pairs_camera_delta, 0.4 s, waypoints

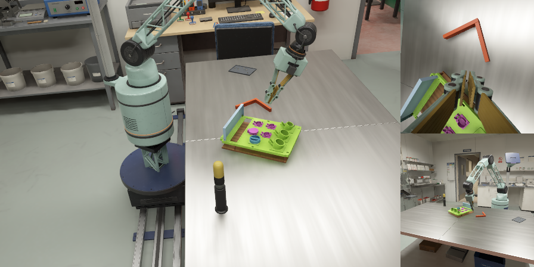R 330 -168 1673, -34 74 58, 94 24 24, 6. Base. Camera 1708, -9 -82 -57

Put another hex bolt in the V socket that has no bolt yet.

position x=+9 y=+50 z=-79 rotation rx=-6.3 ry=+14.2 rz=+2.9 grip=-6 | base forward=+0 left=+0 turn_left=+0.0
